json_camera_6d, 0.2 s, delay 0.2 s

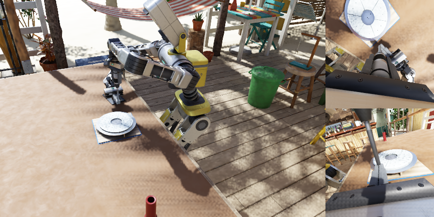R -267 -41 1474, 40 62 -67, -91 20 -36, 1. L -258 -157 1386, -4 83 55, -81 -35 47, 33. Base. Camera 873, 4 -83 -55
{"right": {"position": [-0.267, -0.041, 1.474], "rotation": [0.089, -0.759, -0.645, -0.910, 0.201, -0.362], "gripper": 0.001}, "left": {"position": [-0.258, -0.157, 1.386], "rotation": [-0.581, 0.432, -0.689, -0.813, -0.349, 0.466], "gripper": 0.033}, "base": [0.000, 0.000, 0.000]}

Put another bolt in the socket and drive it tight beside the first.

{"right": {"position": [-0.267, -0.042, 1.473], "rotation": [0.089, -0.759, -0.645, -0.910, 0.201, -0.363], "gripper": 0.016}, "left": {"position": [-0.258, -0.156, 1.387], "rotation": [-0.581, 0.432, -0.689, -0.813, -0.350, 0.465], "gripper": 0.023}, "base": [0.000, 0.000, 0.000]}
